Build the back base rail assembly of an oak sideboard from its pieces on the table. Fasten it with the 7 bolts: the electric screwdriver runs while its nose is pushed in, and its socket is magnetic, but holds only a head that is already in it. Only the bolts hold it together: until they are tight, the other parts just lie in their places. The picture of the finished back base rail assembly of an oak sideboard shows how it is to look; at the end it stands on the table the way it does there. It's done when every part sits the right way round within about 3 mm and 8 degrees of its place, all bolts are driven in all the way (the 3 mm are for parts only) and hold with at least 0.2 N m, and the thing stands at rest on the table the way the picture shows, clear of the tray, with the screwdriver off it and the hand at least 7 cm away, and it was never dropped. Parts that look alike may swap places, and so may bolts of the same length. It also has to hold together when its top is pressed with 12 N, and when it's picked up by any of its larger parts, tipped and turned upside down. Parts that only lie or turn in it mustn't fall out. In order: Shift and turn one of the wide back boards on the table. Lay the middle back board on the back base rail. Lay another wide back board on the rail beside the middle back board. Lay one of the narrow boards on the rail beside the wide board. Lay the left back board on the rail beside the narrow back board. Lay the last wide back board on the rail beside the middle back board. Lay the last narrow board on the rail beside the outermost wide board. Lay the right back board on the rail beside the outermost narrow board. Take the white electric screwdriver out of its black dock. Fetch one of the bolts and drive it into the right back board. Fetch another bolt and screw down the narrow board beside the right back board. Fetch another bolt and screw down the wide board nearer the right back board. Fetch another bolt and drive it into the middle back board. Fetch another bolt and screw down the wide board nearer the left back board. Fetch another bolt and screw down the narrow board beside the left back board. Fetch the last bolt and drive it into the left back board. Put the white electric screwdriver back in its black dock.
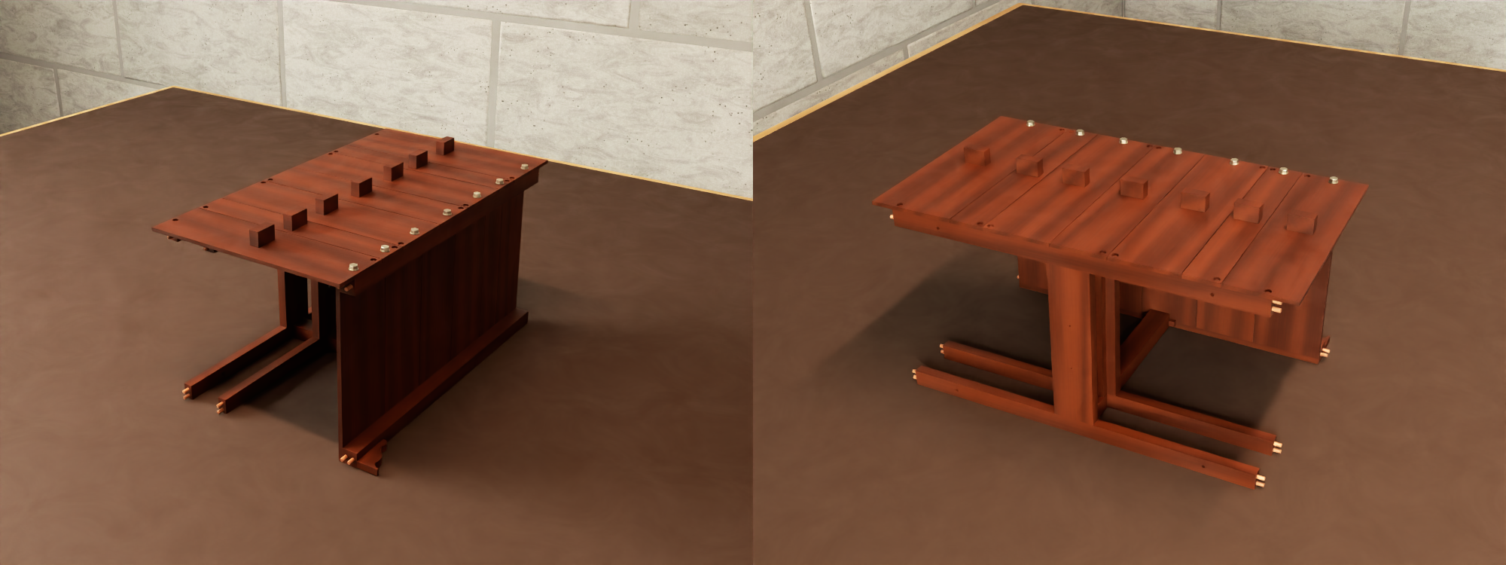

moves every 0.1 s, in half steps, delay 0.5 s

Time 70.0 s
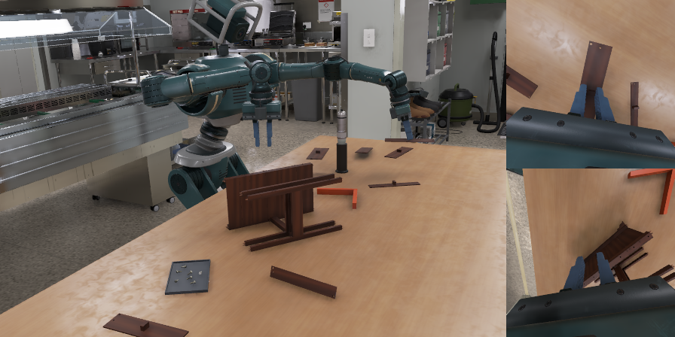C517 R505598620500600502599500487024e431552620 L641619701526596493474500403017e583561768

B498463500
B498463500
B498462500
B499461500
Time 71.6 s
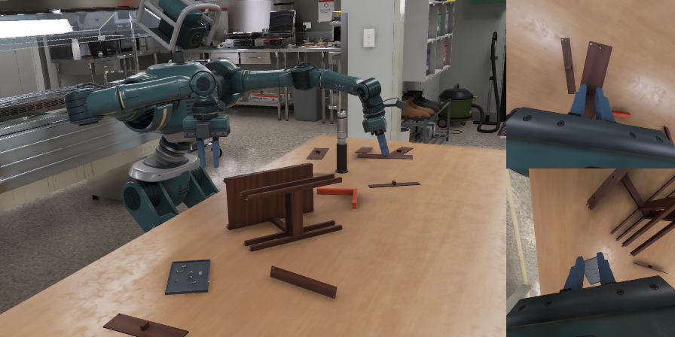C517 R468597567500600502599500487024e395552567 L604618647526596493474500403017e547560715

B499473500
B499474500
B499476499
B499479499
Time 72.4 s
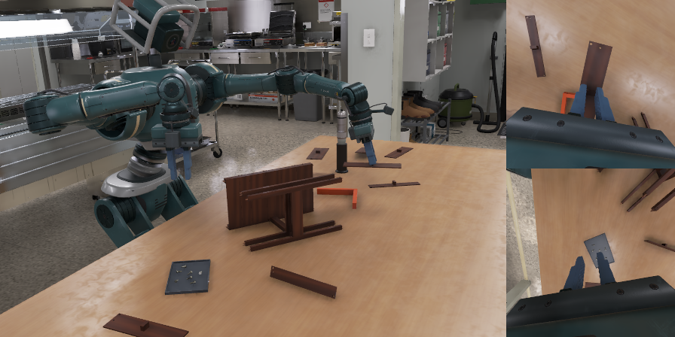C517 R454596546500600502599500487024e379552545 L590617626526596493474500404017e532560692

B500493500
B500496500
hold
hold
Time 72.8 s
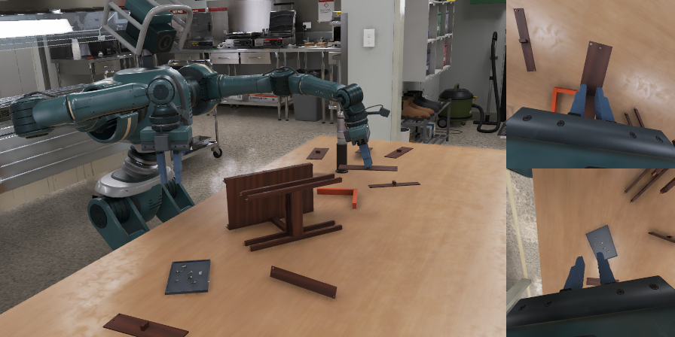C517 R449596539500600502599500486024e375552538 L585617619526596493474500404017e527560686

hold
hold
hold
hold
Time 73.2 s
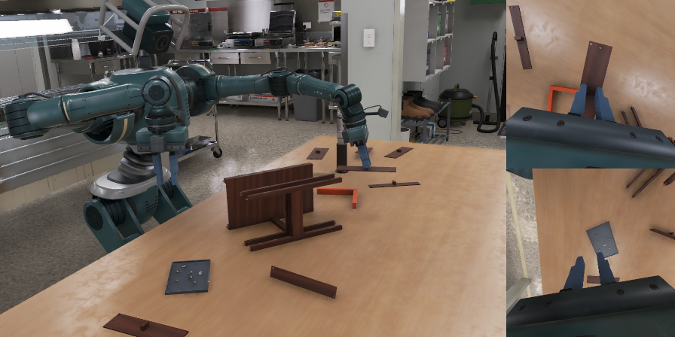C517 R447596536500600502599500487024e373552536 L583617617526596493474500404017e525560683

hold
hold
hold
hold
R500500500 L500500500
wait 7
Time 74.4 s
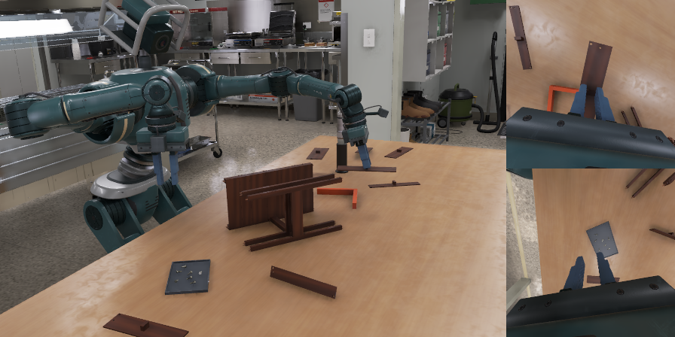C517 R447596536500600502599500487024e373552535 L583617617526596493474500404017e525560683

hold
R499500496 L500496500
R498506487500502500500 L500484500
R496514472500506500500 L499468498503506501500
R492524448500510500500 L492444496507520500500
R489532428500512500500 L483430489513538501500
R488540417500514500500 L474432486518562502500
R488544412500514500500 L465444483524578503500
R485546412498512501500 L459456482525586505500
R484546410497510499500 L453464480525590505500
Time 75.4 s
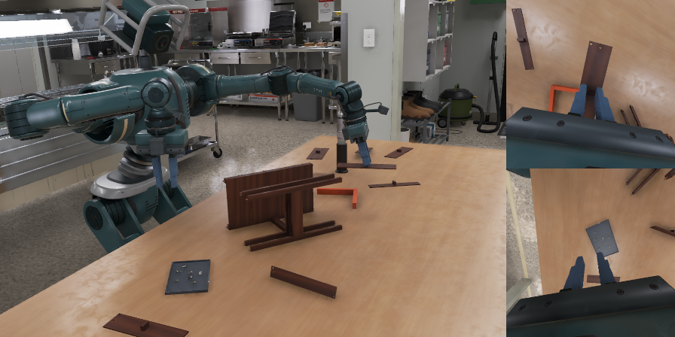C517 R447598533500600502599500485024e372553535 L583614617526596493472501404017e525558682

R485548412499510498500 L452476481523590506500
R487550411499512498500e527502494 L448480479523590509500
R488552410498512501500 L447484478521588510500
R489550411497512499500 L446488476519588511500
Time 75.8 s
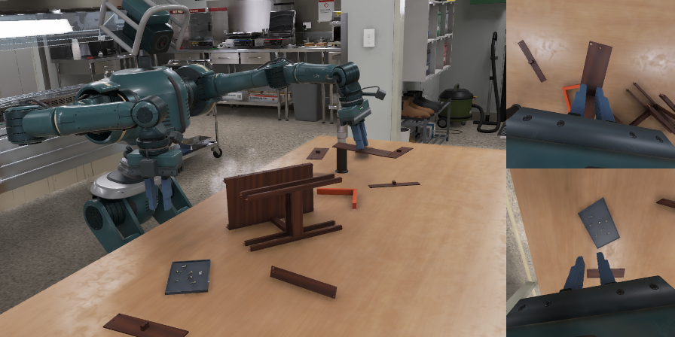C517 R445606516500600503597500475024e372556535 L578600614522597496435511425017e523552678

R489554418499514498500 L445492474518590512500
R491556429499512498500 L442494471516590513500
R495552448498508501500 L444498473514588514500
R497544466498506501500 L442500474513590516500
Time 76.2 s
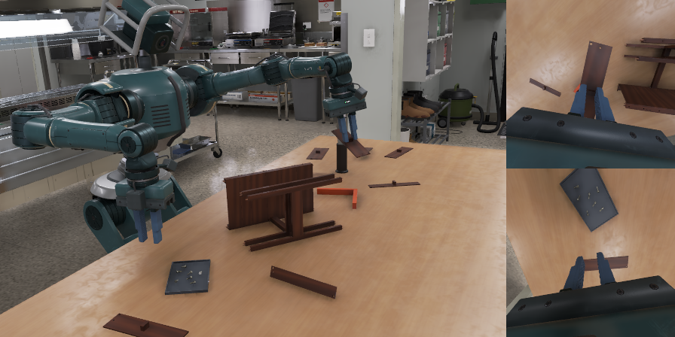C517 R441617497501600503594500467024e376557534 L566594609516599501402516484017e520548673

R501528483 L439502473513590516500
R503514493 L435504471512590518500
L438506471510588519500
L442508474507590522500
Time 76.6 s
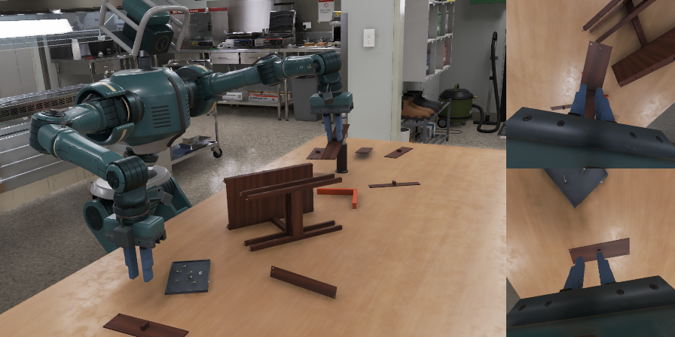C517 R439628479501600502591500458024e387561533 L554592604509599506413505550017e516548667

R500500500 L445512479507588522500
L446516480505590523500
L451516480504590524500
L455516479502592525500
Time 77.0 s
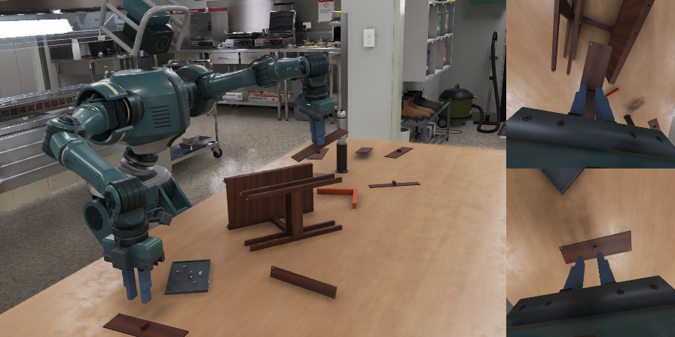C517 R438635474501600502590500456024e393564532 L541592599503599512463490593017e512548661

L459520482502588525500
L465526483501578523500
L473530489500556519500
L484530494501536512500
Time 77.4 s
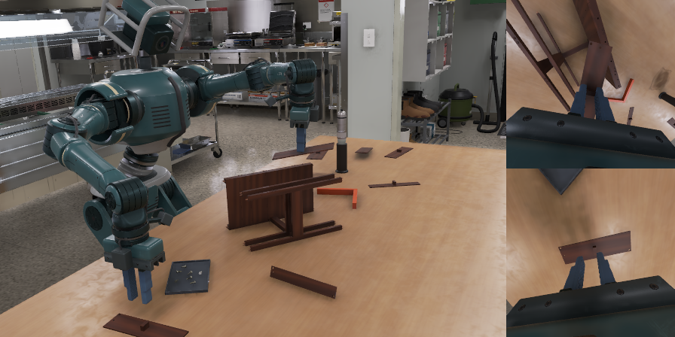C517 R439635474501600502590500456024e393564532 L529594594496598518530484594017e507550654

L493522497499518506500
L499514498
hold
L500502500
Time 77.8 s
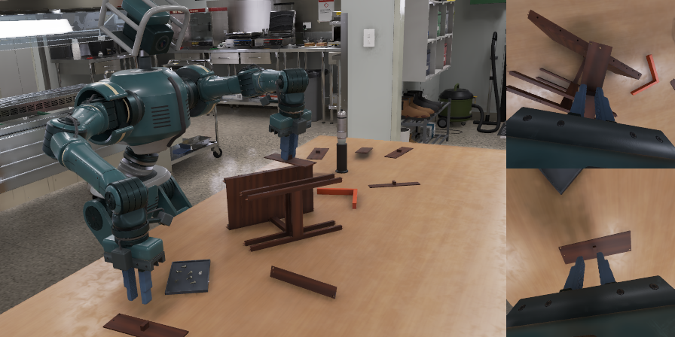C517 R439635474501600502590500456024e393564532 L521599590491597523583494556017e500554647

hold
hold
hold
hold
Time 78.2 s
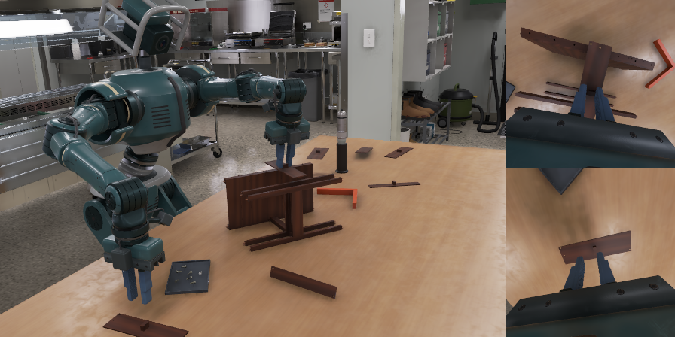C517 R439635474501600502590500456024e393564532 L519604589490596525591499541017e499557646

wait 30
L499506498
L499516498500502500500
L499522498
L499524498
L500520500
L500512500
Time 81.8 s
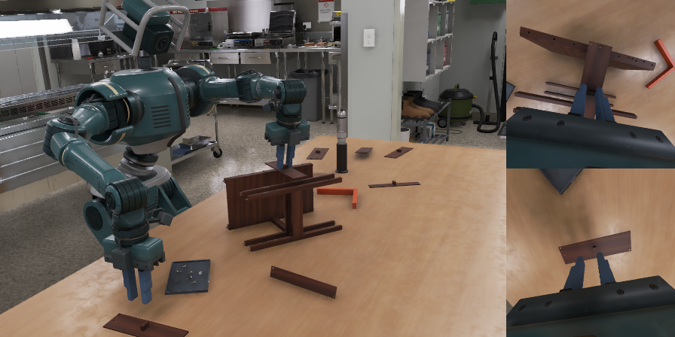C517 R439635474501600502590500456024e393564532 L519604589490596524591499541017e499557646

L502506499
L500506500
hold
L499504498
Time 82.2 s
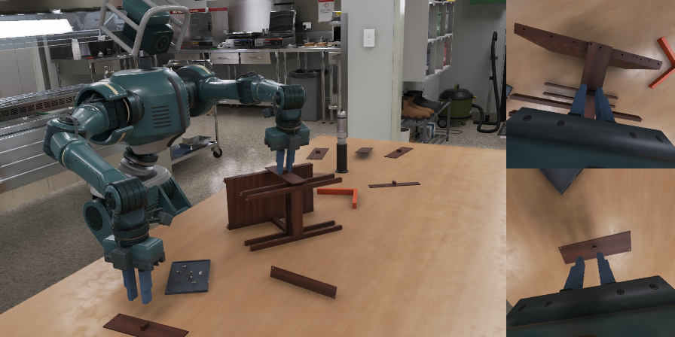C517 R439635474501600502590500456024e393564532 L519608589490596524592499540017e499559646

hold
hold
hold
hold
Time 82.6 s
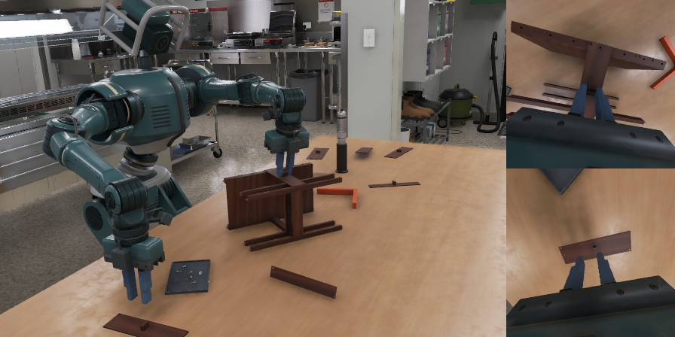C517 R439635474501600502590500456024e393564532 L518610589490596524592499540017e499560646

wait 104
L499504498500500500514
L499504498500500500513
hold
hold
hold
R502506499 L500492500
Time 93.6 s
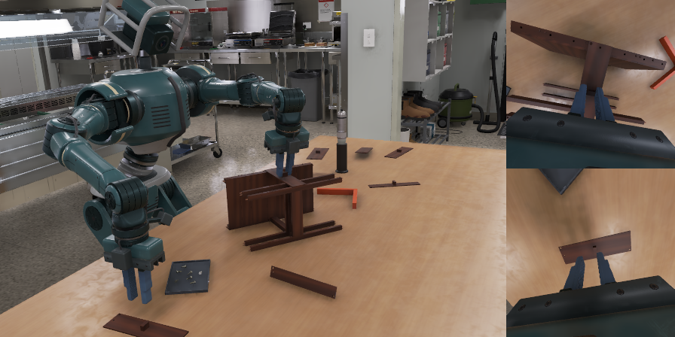C517 R439635474501600502590500456024e393564532 L518610589490596524592499540017e499560646

R504516495 L500478500
R506530491 L506466508497498499500
R508546487 L515460519496496498500
R507550488 L536460541495490496500
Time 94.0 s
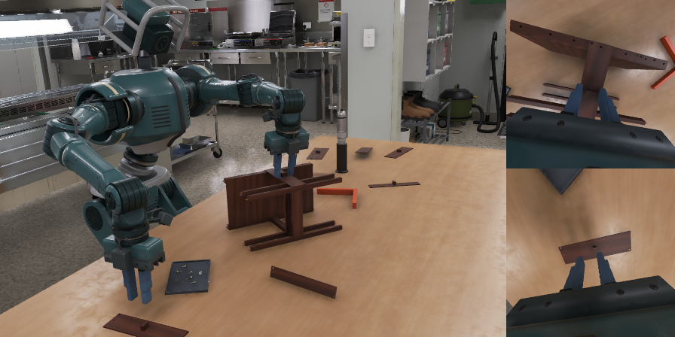C517 R439635474501600502590500456024e393564532 L518610589490596525592499540030e499560646

R504544495 L554462560493486493500
R500532500 L566468574490484492500
R500520500499498498476 L570470576489484495500
R499510498 L568474575492484496500e550480590
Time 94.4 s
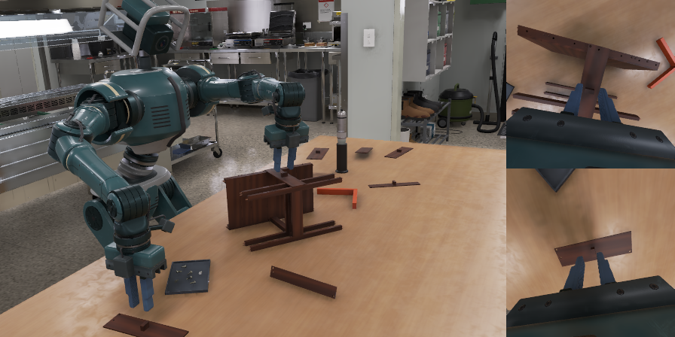C517 R439639473501600502590500456024e396566533 L518606589490597524591499541030e501558647

R500504500 L567476576492486496500
L567480580491486494500
L569488579491484494500
L568492575489484495500
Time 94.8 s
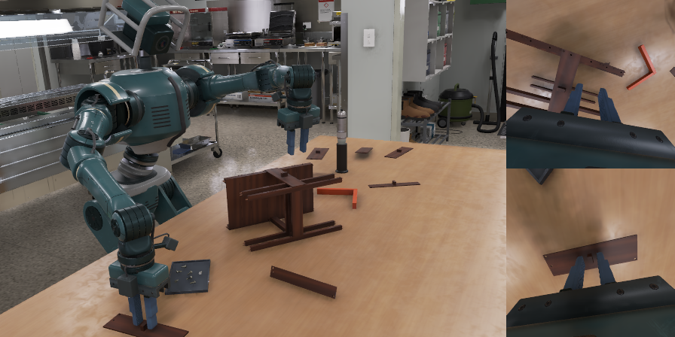C517 R440648472501600502590500456024e401572533 L531597603494598516586497550030e515553663

L567502573489482495500
L553512558492484496500
R500502500 L533520536493490497500
L515520516
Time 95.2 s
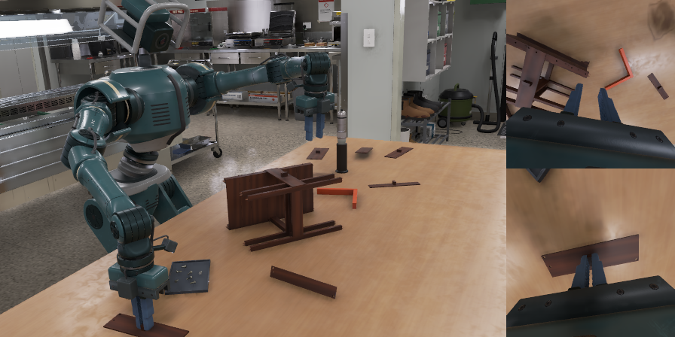C517 R440649472501600501590499456007e402572534 L545593620496600509580498560030e524549683

L506514506
L504508502
L500504500
hold
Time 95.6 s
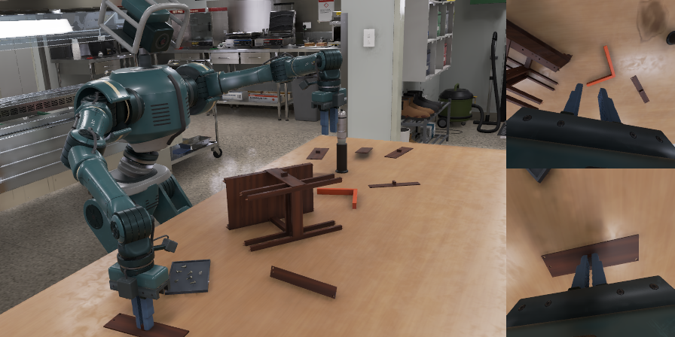C517 R440649472501600501590499456007e402572534 L556593633499600502573499568030e528551699

hold
hold
hold
hold
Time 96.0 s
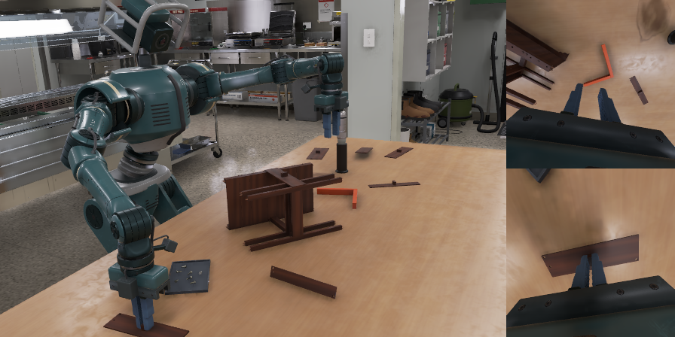C517 R440649472501600501590499456007e402572534 L559596636499600501572500569030e528553702

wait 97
R500500500
R500490500
R500474500
R506450508500502500500
R513434520500506500500
R524430537500510500500
R534434555500512500500
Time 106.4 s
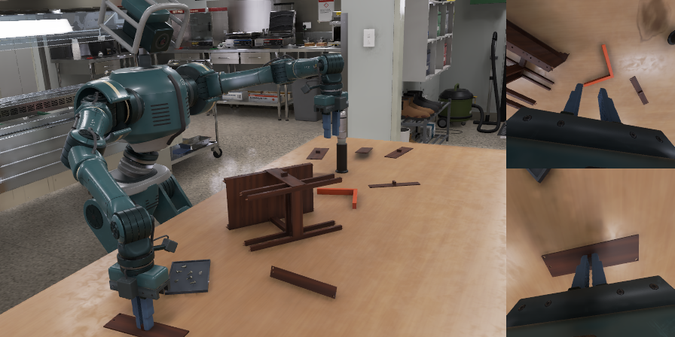C517 R440649472501600501590500457007e402572534 L558597636499600501572500569030e528553702

R542440568501516502500
R546444573503518501500
R550446575502516499500
R552450578500516500500
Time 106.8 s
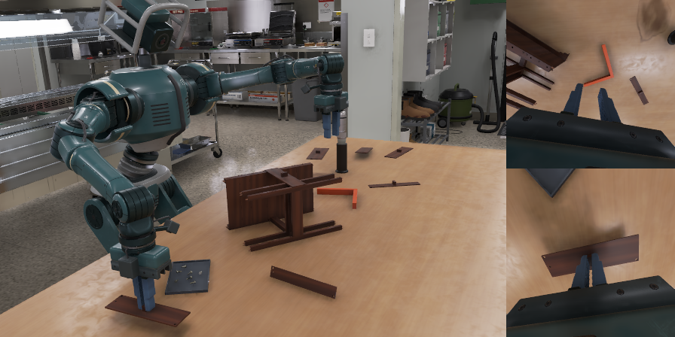C517 R442638475501600501589499454007e397566533 L558597636499600501572500569030e528553702

R552456578500516500500e508474502
R550462580502514499500
R553464580502514499500
R556462581501514502500
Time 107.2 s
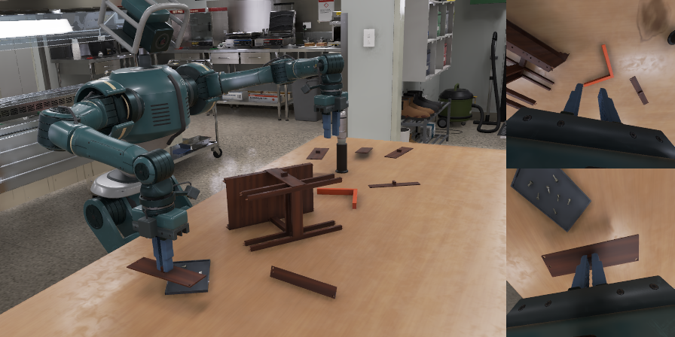C517 R451625490501600501583500444007e390558533 L559597636499600501572500569030e528553702

R556458585501514502500
R555458586500512500500e537472509
R553468585502512499500
R556474585502514499500
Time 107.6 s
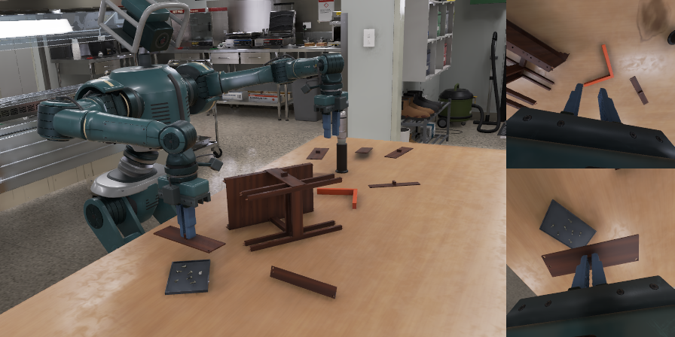C517 R462615507502600501576499435007e391553533 L558597636499600501572500569030e528552702

R556474585500514500500
R552472586500514500500
R551470588500514500500e555472521
R550472587500514500500
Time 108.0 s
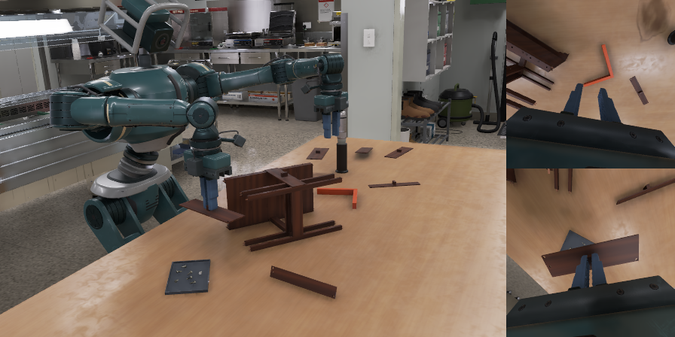C517 R474607525501600500569499428007e398548534 L558597636499600501572500569030e528553702

R553478587502516499500
R555482586502516499500
R555488591500518500500
R552496590500518500500e566482542
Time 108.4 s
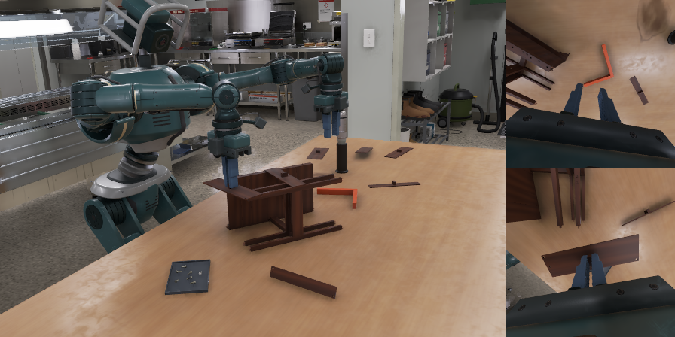C517 R485601544501600501561500421007e409544537 L559597636499600501572500569030e528553702

R550512582500518500500
R545526571499516498500
R530538545502510499500
R516538521502504499500
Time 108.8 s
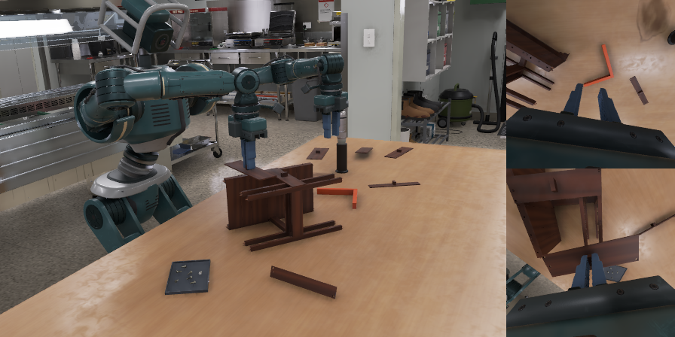C517 R496596564501600501551500414007e422539544 L558597636499600501572500569030e528553702

R506532506
R502520503
R500510500
hold
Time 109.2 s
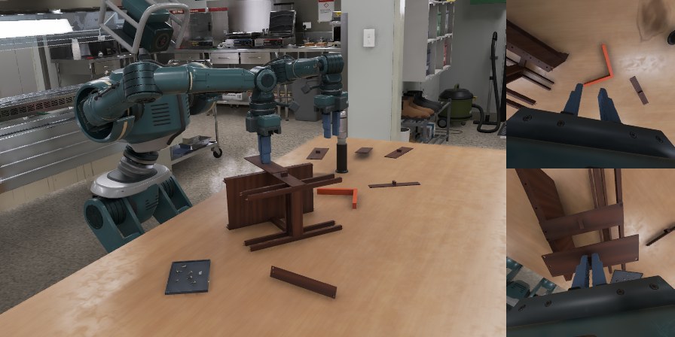C517 R506600581501600500540499408007e436538553 L559597636499600501572500569030e528553702

hold
hold
hold
hold
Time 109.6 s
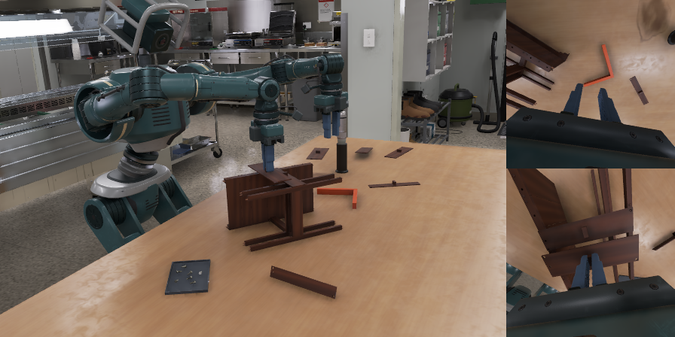C517 R507606582501600500539500408007e439541554 L558597636499600501572500569030e528553702

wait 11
R500504500
R498510501
R497518499
R499522498
R499520498
R498514501
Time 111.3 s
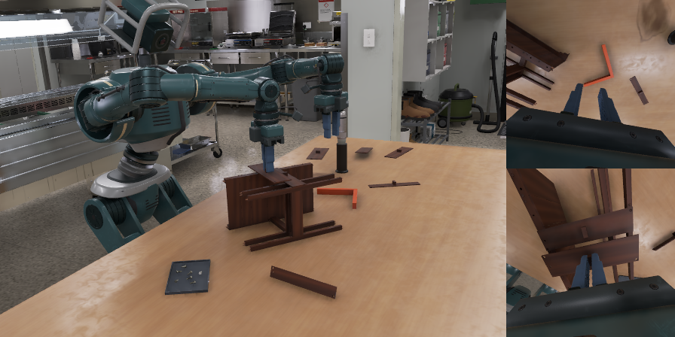C517 R507606582502600500539500408007e439541554 L558597636499600501572500569030e528553702

R500508500
hold
R501506502
R503506501
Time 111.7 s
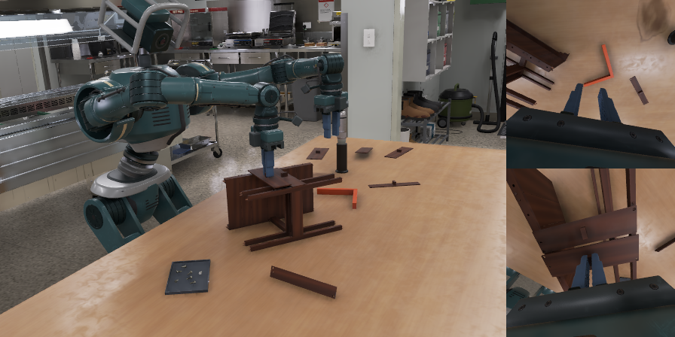C517 R507609582502600500539500408007e439542553 L558597636499600501572500569030e528553702

hold
hold
R501504502
hold
hold
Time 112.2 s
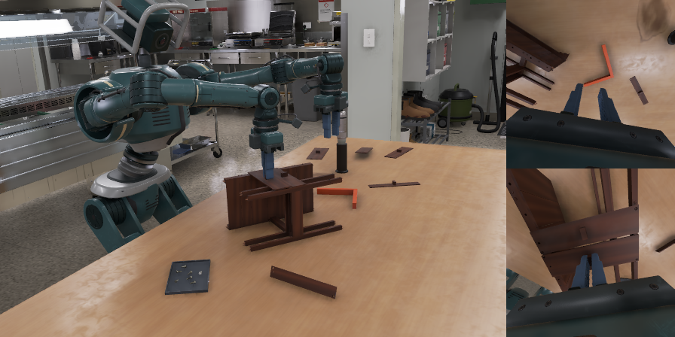C517 R507610582502600500539500408007e439543553 L558597636499600501572500569030e528553702

hold
hold
hold
hold
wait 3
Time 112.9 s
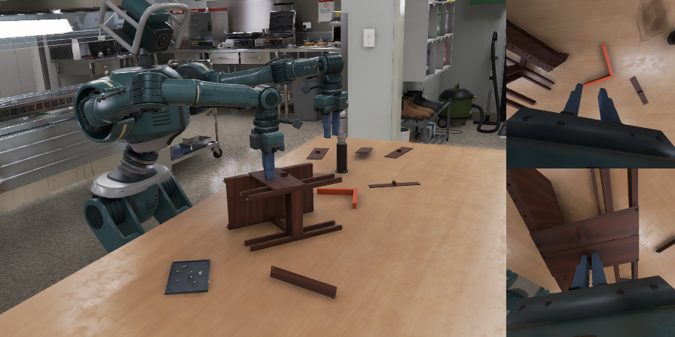C517 R507611582502600500539500408007e439543553 L558597636499600501572500569030e528553702

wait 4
R501500502
R501500502500498500500
hold
hold
R500502500
R498502501
hold
hold
hold
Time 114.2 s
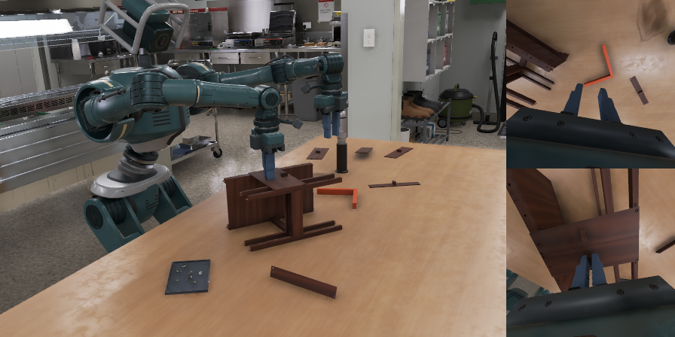C517 R508611582502600500540500408007e439543553 L558597636499600501572500569030e528553702

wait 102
R500502500500500500515
R500502500500500500513
R500502500
hold
R500496500
R500486500
R501472497
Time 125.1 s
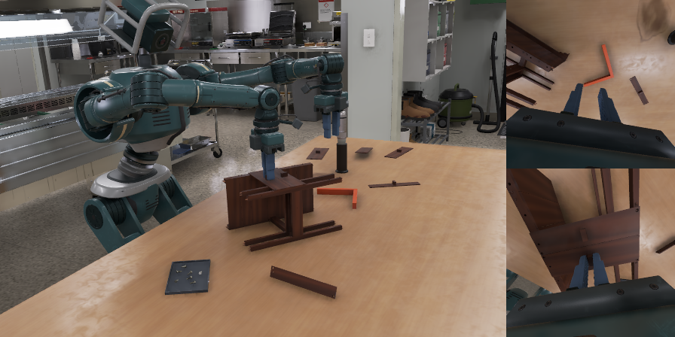C517 R507611582502600500540500408015e439543553 L558597636499600501572500569030e528553702

R501456487498504501500
R500446471496512501500
R499454441490526499500
R497470416486538497497e480476494
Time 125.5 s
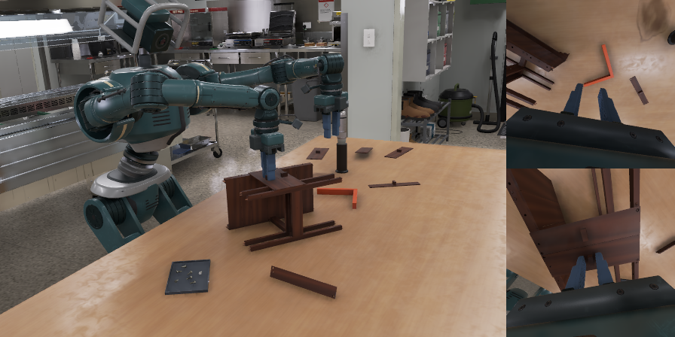C517 R507611582502600500540500408020e439543553 L558597636499600501572500569030e528553702

R496486400483544497507
R498498398483542497500
R498508398484538494500
R496514400484536494500
